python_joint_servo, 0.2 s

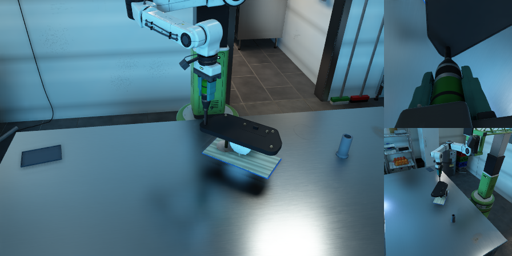R joints 84 86 -98 119 -97 85 97, 654 -149 263, 0 0 -100, 87 49 0, 36. Torso joints 509. Base. Camera 1739 -353 844, -83 12 -55, 14 99 0
arm.servo_j([1.467, 1.500, -1.706, 2.081, -1.692, 1.490, 1.685])
arm.gripper.move(0.036)
torso.move(0.509)
base.move(0.000, 0.000, 0.000)

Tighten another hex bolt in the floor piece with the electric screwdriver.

arm.servo_j([1.466, 1.498, -1.713, 2.083, -1.705, 1.488, 1.690])
arm.gripper.move(0.000)
